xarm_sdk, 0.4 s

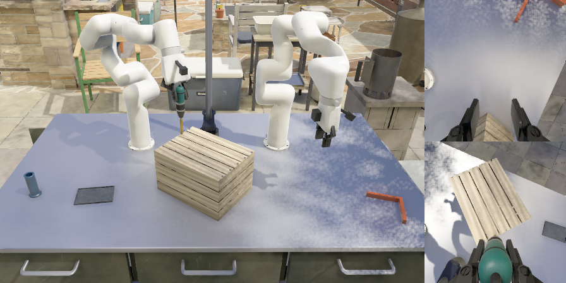R 269 -112 365, 40 18 -90, 44 -90 1, 34. L 401 431 249, 0 0 -100, 98 17 0, 50. Camera 1581 5 976, -85 1 -53, 1 100 0
right.set_servo_cartesian([269.0, -112.4, 365.4, 179.4, -25.9, 26.3])
right.set_gripper_position(322)
left.set_servo_cartesian([401.2, 430.7, 249.1, 179.9, 0.1, 100.0])
left.set_gripper_position(481)

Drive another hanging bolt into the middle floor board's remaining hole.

right.set_servo_cartesian([269.1, -112.8, 370.1, 179.5, -25.4, 26.1])
right.set_gripper_position(0)
left.set_servo_cartesian([401.2, 430.7, 249.1, 180.0, 0.1, 100.0])
